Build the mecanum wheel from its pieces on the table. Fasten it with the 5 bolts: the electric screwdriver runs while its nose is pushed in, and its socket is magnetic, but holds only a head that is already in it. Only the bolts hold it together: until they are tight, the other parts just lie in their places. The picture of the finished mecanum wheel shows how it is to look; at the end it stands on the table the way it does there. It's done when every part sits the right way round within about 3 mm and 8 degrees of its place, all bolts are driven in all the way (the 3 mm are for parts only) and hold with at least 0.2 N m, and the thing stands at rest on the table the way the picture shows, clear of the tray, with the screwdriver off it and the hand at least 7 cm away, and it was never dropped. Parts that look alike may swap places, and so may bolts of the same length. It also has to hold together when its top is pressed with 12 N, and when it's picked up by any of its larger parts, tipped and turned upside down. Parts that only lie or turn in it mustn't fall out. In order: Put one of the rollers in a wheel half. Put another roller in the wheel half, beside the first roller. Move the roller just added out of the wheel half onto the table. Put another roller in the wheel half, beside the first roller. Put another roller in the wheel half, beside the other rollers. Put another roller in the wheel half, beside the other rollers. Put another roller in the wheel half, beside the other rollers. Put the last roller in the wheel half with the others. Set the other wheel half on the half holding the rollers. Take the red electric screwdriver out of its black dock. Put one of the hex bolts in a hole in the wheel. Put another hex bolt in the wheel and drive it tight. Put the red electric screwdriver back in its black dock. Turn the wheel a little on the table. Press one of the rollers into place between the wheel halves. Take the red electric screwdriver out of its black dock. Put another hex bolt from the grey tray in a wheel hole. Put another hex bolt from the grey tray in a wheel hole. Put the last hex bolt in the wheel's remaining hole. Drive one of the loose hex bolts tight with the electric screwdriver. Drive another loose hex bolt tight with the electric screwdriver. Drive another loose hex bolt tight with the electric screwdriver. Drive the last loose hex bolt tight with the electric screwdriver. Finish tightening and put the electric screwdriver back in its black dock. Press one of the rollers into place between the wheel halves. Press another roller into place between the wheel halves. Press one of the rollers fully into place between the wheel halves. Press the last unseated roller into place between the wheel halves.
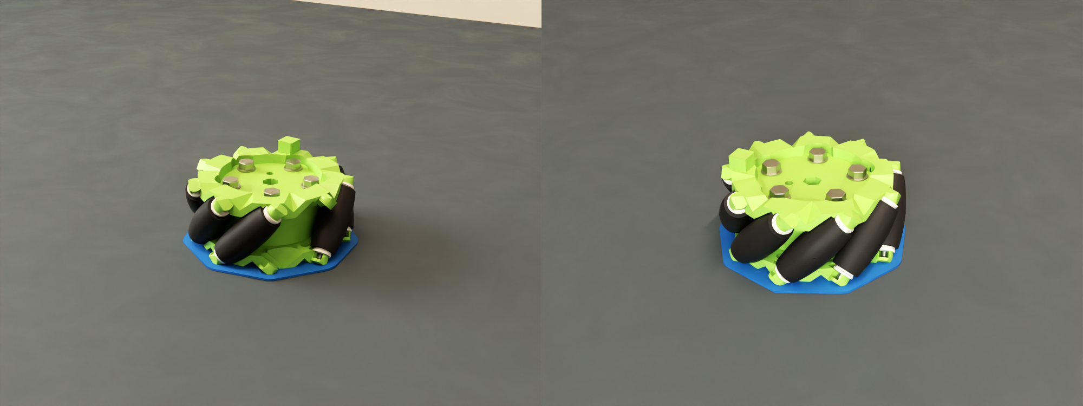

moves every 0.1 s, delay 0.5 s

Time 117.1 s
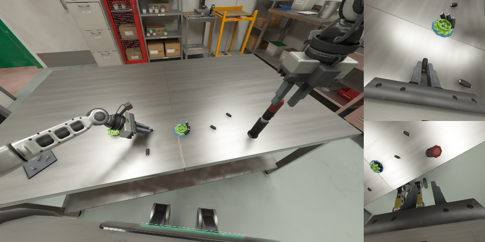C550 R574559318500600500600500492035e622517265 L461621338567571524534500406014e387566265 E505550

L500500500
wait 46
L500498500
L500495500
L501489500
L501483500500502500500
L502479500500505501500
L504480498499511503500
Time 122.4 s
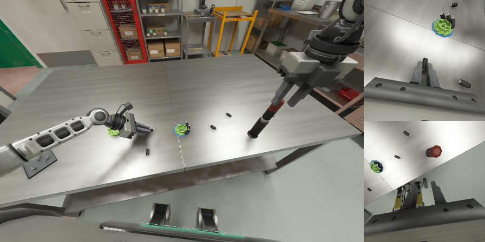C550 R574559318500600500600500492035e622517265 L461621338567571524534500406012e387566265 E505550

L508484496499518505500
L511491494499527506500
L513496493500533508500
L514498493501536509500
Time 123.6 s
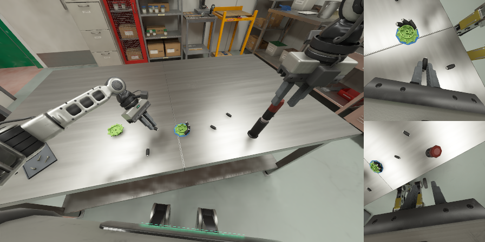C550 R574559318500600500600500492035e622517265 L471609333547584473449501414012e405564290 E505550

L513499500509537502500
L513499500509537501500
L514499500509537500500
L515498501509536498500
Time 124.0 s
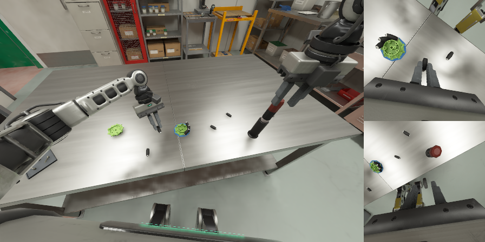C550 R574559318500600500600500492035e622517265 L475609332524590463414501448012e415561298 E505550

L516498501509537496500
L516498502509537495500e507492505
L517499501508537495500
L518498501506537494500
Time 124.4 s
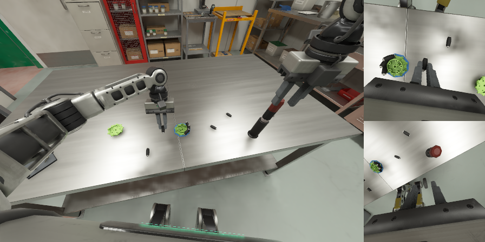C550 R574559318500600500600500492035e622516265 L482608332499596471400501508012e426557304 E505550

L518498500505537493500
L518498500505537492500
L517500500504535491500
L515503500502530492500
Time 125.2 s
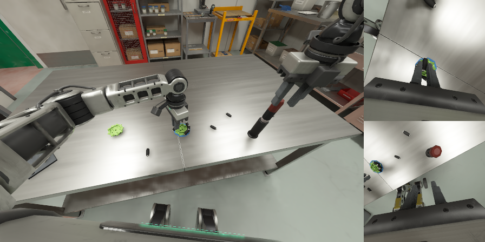C550 R574559318500600500600500492035e622517265 L495607332497600497457501590012e430554307 E505550

L500512500500501500500
L500507500
L500504500
hold
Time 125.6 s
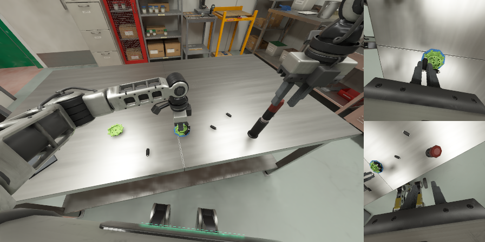C550 R574559318500600500600500492035e622517265 L500610333506600499491501600012e430556306 E505550

L500500500
hold
hold
hold
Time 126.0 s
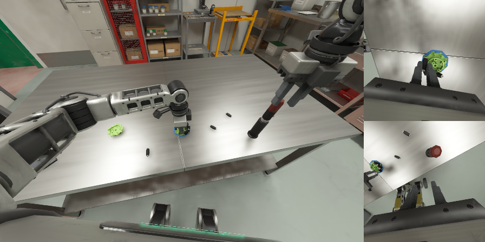C550 R574559318500600500600500492035e622517265 L501616332506600499494501600012e431558305 E505550

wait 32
L500502500
L501503500
L501503499
L501502499
L501502500
L501502500
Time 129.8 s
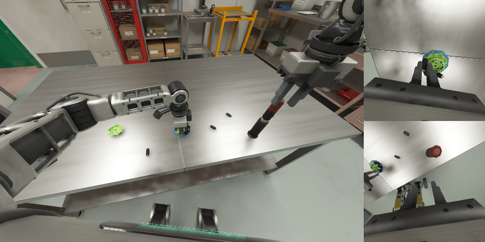C550 R574559318500600500600500492035e622517265 L501616332506600499494501600012e431558305 E505550

L500502500
L499502500
hold
hold
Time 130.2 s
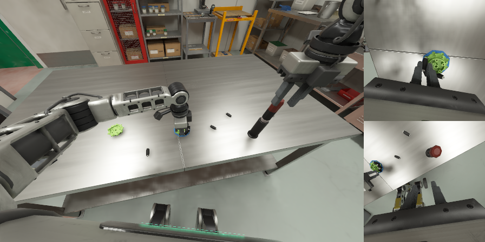C550 R574559318500600500600500492035e622517265 L501617332506600499494501600012e431559305 E505550

hold
hold
hold
hold
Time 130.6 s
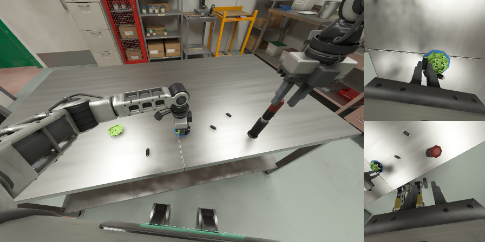C550 R574559318500600500600500492035e622517265 L501618332506600499494501600012e431559305 E505550

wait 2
L500500500
L501500500500500499500
L502500500500500497500
L502501499500500495500e492499499
L502501499501500494500
L501500500500500495500
L501500500
L501501500
L500502500
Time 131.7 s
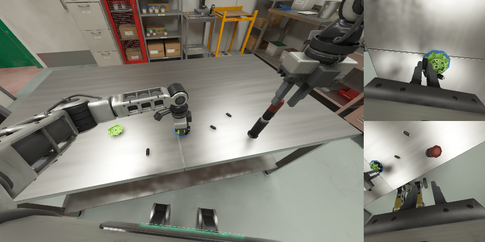C550 R574559318500600500600500492035e622517265 L502618332509600499494501600012e431560305 E505550

L499503500500500502500
L498503500499500503500
L499503501499499503500
hold
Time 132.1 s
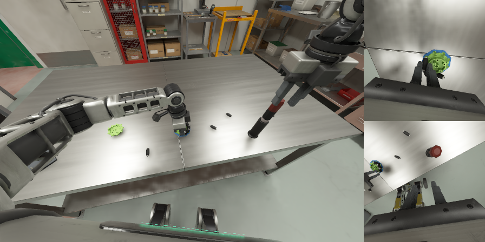C550 R574559318500600500600500492035e622517265 L502618332514599499494501600012e428559304 E505550

hold
L498503500500500501500
hold
hold
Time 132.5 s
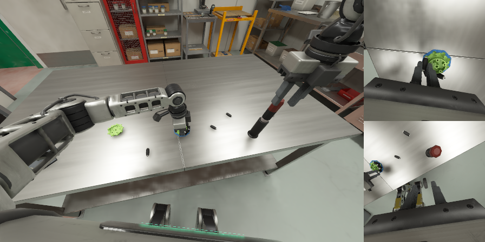C550 R574559318500600500600500492035e622517265 L502618332512599499494502600012e429559305 E505550

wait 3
L499502500
L499500500
hold
L499500500500500500514
L499500500500500500510
hold
hold
L501499500
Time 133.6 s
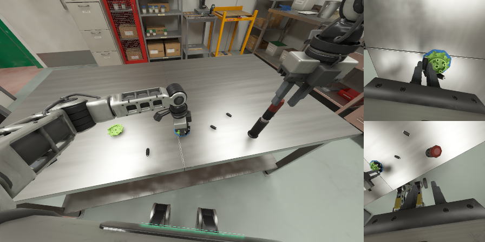C550 R574559318500600500600500492035e622517265 L502618332511599499494502600012e430559305 E505550

L501497500
L500495500
L500491501
L501486502500500501506
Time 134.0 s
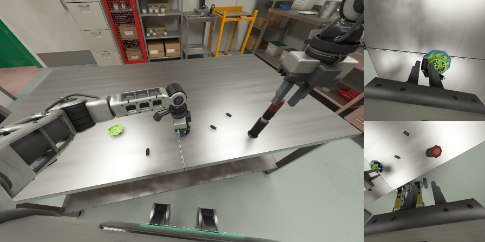C550 R574559318500600500600500492035e622517265 L502618332511599499494502600022e430559305 E505550

L505484505500500502500
L510486509501500504504
L512489513501500505500
L513492515501500506500
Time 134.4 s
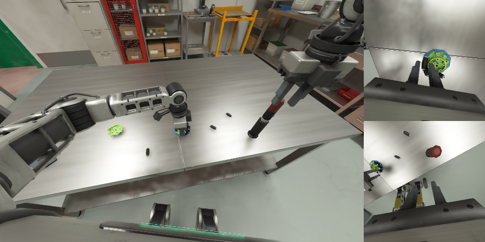C550 R574559318500600500600500492035e622517265 L502616332511599499494502600022e430558305 E505550

L511495514500500505500
L509497510500500503500
hold
L502500502501500501505
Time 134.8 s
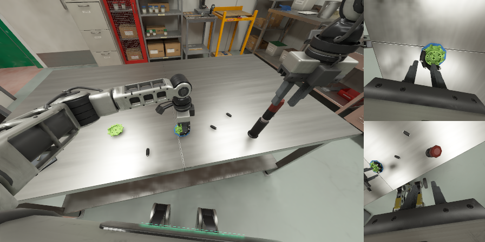C550 R574559318500600500600500492035e622517265 L505610335507600499494501600032e433555307 E505550

hold
L500500500500500500497
hold
hold
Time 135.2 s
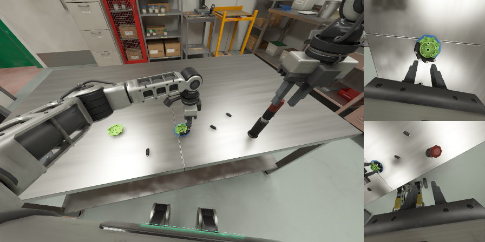C550 R574559318500600500600500492035e622517265 L509608340501600499494501600032e444552310 E505550

hold
hold
hold
hold
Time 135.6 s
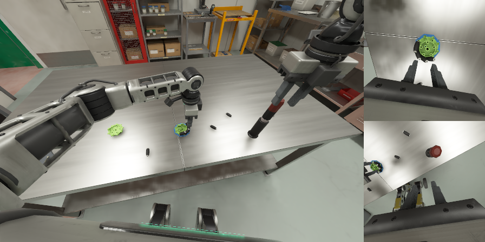C550 R574559318500600500600500492035e622517265 L509608341500600500494500600034e444552310 E505550

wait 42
L500500500500500500497
L498501497500500501500
L494502493500501503495
L490506489500502504500
L487510485500502505500
L487513484500502506500
L490515487500502505500
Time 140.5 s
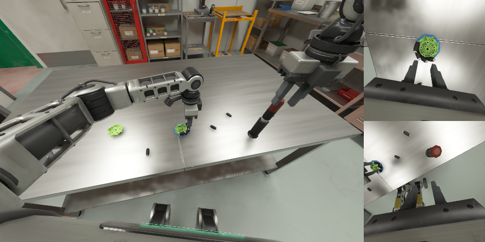C550 R574559318500600500600500492035e622517265 L509608340500600500494500600031e444552310 E505550

L494514492
L497512497499500501503
L499508500
L500505500500500500500
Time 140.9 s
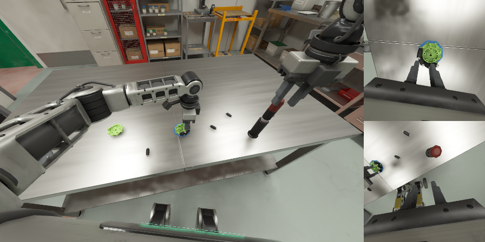C550 R574559318500600500600500492035e622517265 L505611336495600500496500600026e441553309 E505550

hold
L500501500500500500503
L500500500500500500503
L500500500500500500495
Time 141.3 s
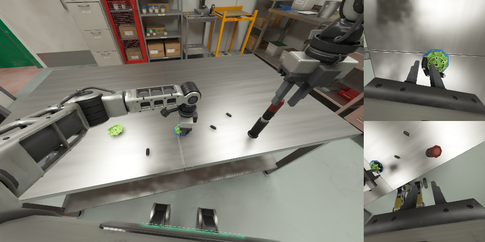C550 R574559318500600500600500492035e622517265 L502617332490600500497500600026e440556308 E505550

hold
hold
hold
hold
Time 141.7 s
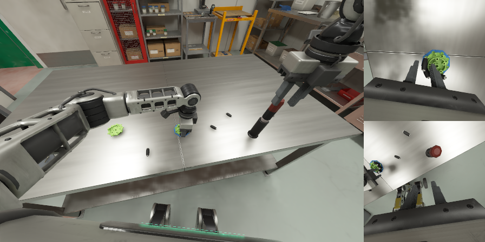C550 R574559318500600500600500492035e622517265 L502618332490600500497500600029e440557308 E505550

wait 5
L500500500500500500492
hold
L500500500500500500492
L500500500500500500493
L500500500500500500495
hold
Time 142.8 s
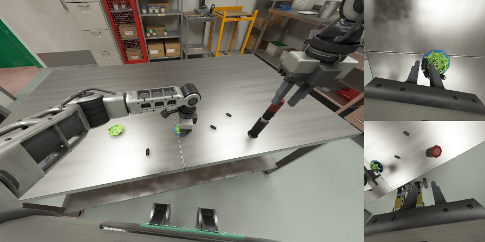C550 R574559318500600500600500492035e622517265 L502618332490600500497500600024e440557308 E505550

L500500500500500500495
hold
hold
hold
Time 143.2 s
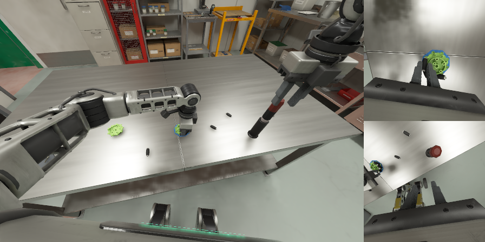C550 R574559318500600500600500492035e622517265 L502618332490600500497500600012e440557308 E505550

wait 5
L501499500
L502498500
L504495500
L504493500
L504492500
L504492500
L503493501
L502495501
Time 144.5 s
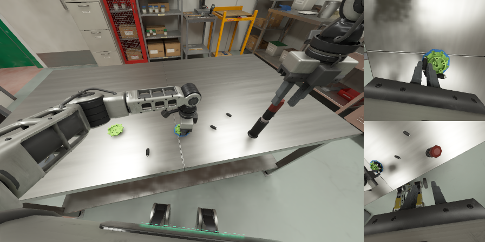C550 R574559318500600500600500492035e622517265 L503618332490599500497500600012e441556308 E505550

hold
hold
hold
hold
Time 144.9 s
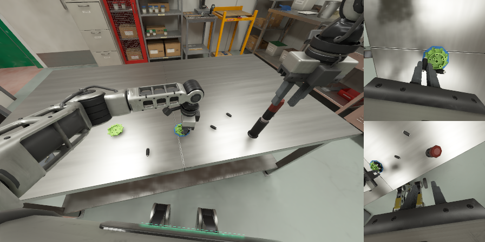C550 R574559318500600500600500492035e622517265 L505614333490600500497500600012e442555309 E505550

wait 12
L500498500
L499496499500500501500
L493494497500498505500
L486493494499497511500
L476495490498496519500e510488504
L467497485498494526500e515480506
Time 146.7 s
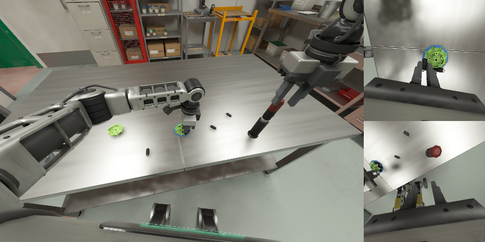C550 R574559318500600500600500492035e622517265 L505613333490600500497500600012e442555309 E505550

L463500483497493530500e519477506
L464503483496493530500e524480505
L470507486497494526500e523489502
L478511490498495519500e520497499
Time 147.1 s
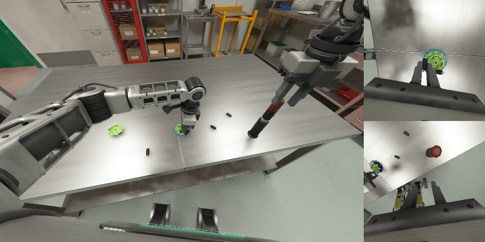C550 R574559318500600500600500492035e622517265 L502611331482598499495500600012e443553309 E505550

L488515494498497511500e516501497
L495518498499499505500
L498517500
L499514500
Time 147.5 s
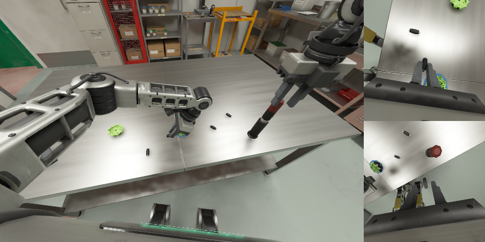C550 R574559318500600500600500492035e622517265 L485612324441580490485501599012e453544312 E505550

L500509500
L500505500
hold
hold
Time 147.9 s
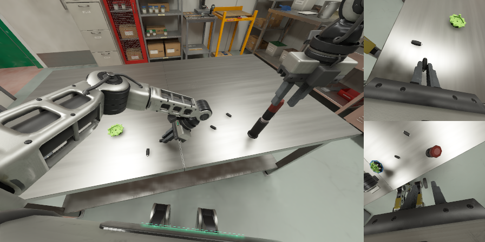C550 R574559318500600500600500492035e622517265 L481618322430571486481500598012e458546311 E505550

hold
hold
hold
hold
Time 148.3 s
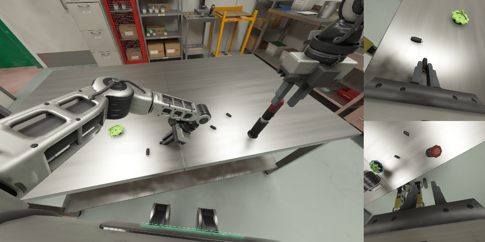C550 R574559318500600500600500492035e622517266 L481621322430570487481500598012e459548310 E505550

hold
L500503499500500499518
hold
L500502500
L500497500
L500491499
L500482500e498482505
L500474501e499472506
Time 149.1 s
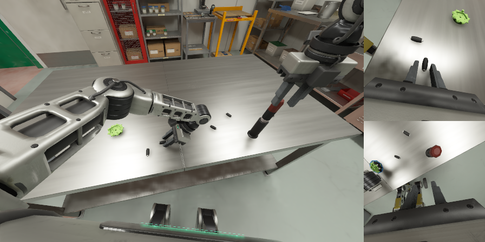C550 R574559318500600500600500492035e622517265 L481622321430570486481500598030e459548310 E505550

L501474501
L500481500e499482503
L500489500
hold
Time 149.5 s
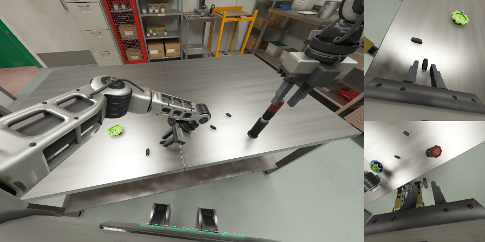C550 R574559318500600500600500492035e622517265 L481619321431571486481500598030e458547310 E505550

hold
hold
hold
hold
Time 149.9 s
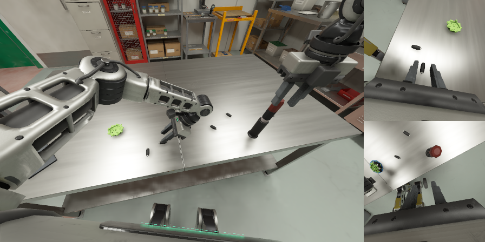C550 R574559318500600500600500492035e622516265 L481610321431571487481500598030e457537312 E505550

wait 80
L500498500
L500495500
L499492499500498500500e498492501
L497489498500494500500e497486501
L494488496500487500500e493486502
Re500499499 L490492494500479500500
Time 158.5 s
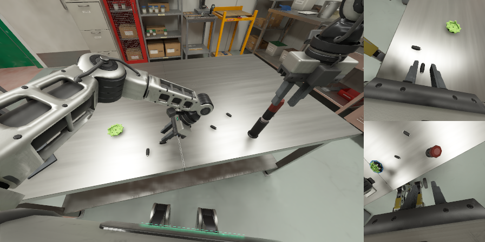C550 R574559318500600500600500492035e622517265 L481609321431571487481500598030e457536312 E505550

L488497492500472500504
L487500491500466500500
L487505489500463500500
L487505490500462500500
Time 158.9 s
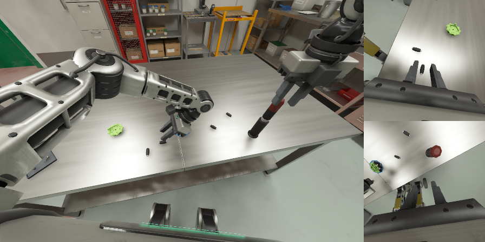C550 R574559318500600500600500492035e622517265 L480606321432571482475500597030e456532313 E505550

L486504490500462500500e461504496
Re500500500 L487504491500462499500
L487505492500463500500e456502491
L488507493499464500500
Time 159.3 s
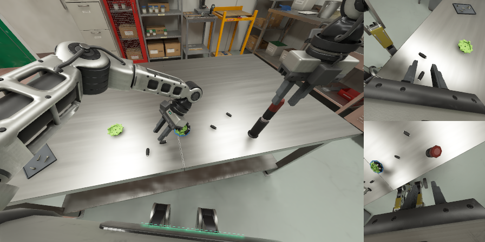C550 R574559318500600500600500492035e622516265 L475604318443571459442500581034e449532314 E505550

L490507495500467500500
L491511495500474500500
L494512498500482500500
L497512499500490500500
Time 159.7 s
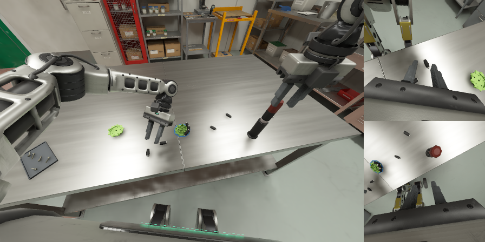C550 R574559318500600500600500492035e622516265 L469606313479571433405500530034e427536311 E505550

L499509499500496499500
hold
L500501500500500500500
hold
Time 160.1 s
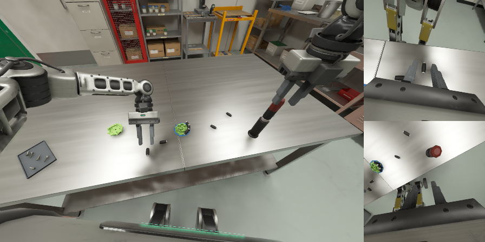C550 R574558318500600500600500492035e622516265 L465609311507571430400500490034e415536306 E505550

hold
hold
hold
hold
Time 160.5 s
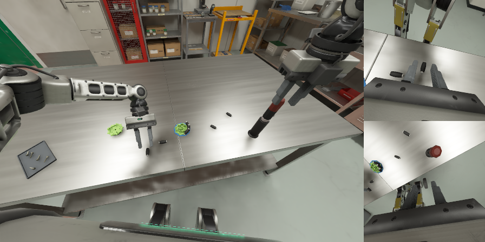C550 R574558318500600500600500492035e622516265 L465612311514571431402500480034e412538304 E505550

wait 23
L500501500500501500500
L500503500500502500500
L499506499500503500500e507500503
L499511499500505500500
L500514500500505500500
L500515499
L500512500
L499509500
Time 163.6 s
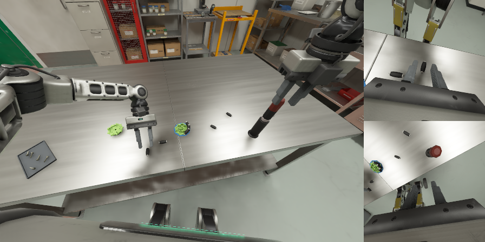C550 R574558318500600500600500492035e622515265 L464613311512571430402500483034e413539305 E505550

L499506500
L500504500
hold
hold
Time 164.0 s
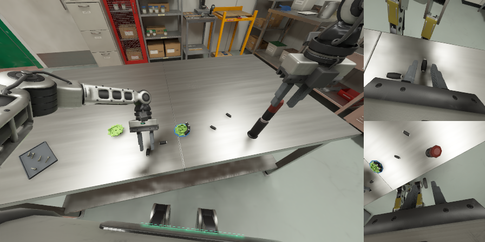C550 R574560318500600500600500492035e622516265 L464620310509570430401500488034e416542306 E505550

hold
hold
hold
hold
